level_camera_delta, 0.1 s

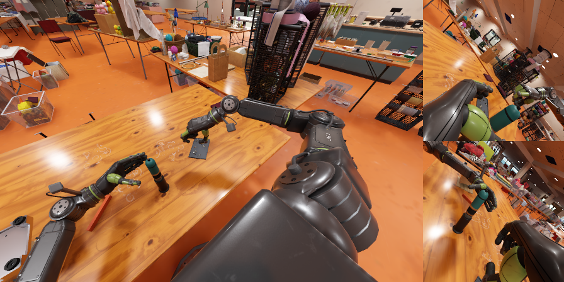R -75 446 407, -25 97 -5, -95 -26 -17, 22, tips 17 21 107, 17 72 108, 6 44 74, -10 40 66, -22 39 60. L -259 439 280, 98 0 18, 18 0 -98, 96, tips 15 12 123, 21 -106 124, 4 -106 125, -12 -107 121, -28 -104 102. Base. Head -40 46. Camera 618, 0 73 69, 100 0 0

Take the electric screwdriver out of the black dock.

R500500500500500500499t500500500m500500499l500500499 L532500505t500500500i500500500m500500500r500500500l500500500 B500500500 E501500
